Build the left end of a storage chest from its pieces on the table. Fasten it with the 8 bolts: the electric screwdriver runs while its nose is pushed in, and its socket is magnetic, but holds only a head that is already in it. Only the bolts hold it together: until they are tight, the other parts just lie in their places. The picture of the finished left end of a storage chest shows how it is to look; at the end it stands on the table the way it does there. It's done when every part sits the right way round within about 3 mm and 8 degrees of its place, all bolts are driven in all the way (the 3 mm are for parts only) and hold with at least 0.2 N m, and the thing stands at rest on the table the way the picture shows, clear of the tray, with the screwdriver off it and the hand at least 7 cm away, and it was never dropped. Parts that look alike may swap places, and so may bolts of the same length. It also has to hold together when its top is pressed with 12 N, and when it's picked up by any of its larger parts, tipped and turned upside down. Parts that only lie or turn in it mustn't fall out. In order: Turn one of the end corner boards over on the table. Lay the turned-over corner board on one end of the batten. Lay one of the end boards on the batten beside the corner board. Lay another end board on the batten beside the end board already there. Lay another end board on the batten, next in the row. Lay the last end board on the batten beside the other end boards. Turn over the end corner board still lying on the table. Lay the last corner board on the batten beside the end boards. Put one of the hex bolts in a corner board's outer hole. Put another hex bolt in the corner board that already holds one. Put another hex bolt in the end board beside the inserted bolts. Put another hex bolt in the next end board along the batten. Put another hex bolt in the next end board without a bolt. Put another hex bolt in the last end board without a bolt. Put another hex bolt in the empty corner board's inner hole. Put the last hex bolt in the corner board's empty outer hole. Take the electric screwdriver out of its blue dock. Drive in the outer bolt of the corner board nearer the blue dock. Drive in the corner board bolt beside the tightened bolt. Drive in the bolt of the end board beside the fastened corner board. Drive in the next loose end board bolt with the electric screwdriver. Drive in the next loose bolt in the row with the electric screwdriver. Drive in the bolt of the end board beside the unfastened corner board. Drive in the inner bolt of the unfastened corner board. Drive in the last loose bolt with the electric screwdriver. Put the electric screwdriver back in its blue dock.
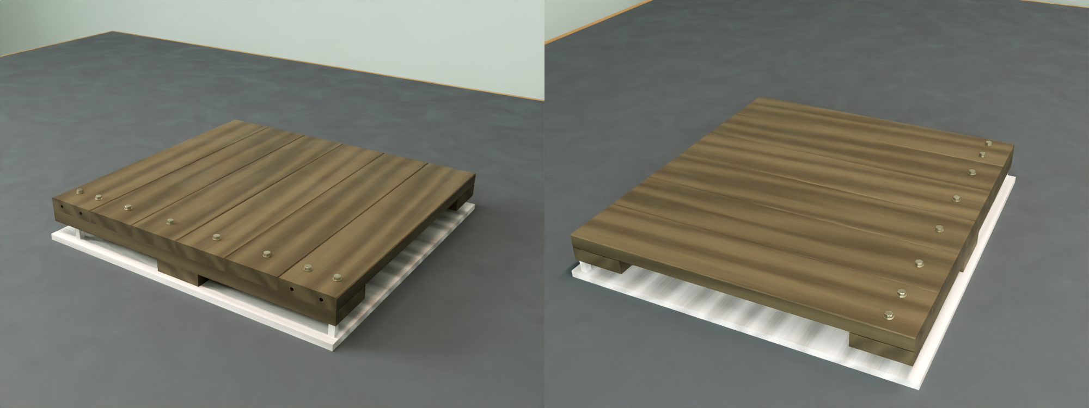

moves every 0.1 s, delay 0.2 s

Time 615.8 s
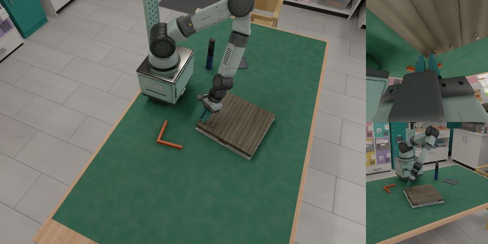C556 R525759433466591476558500418014e554632487

R527493545513497490540e475468490
R528495547514497489531
R529494546514497489500
R529493544514497489500
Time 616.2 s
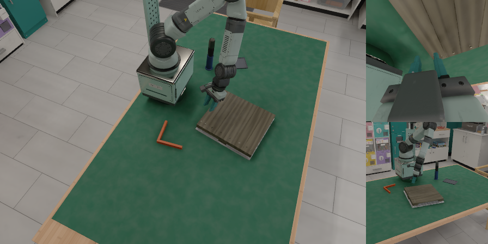C556 R535753450479597491561506421049e543619485

R531491544513496488500
R532489543512496487500
R533487542511497486500
R533485541510498486500e482489472
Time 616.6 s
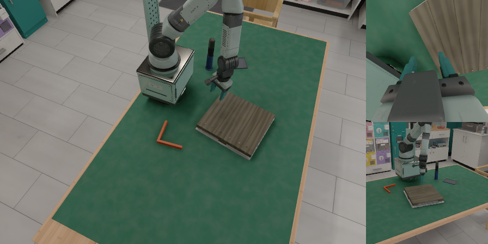C556 R548750469495600508566509426059e535612479

R532484537508498486500
R530484532506498487500
R526487527505498489500
R517493520504499493500e493514443
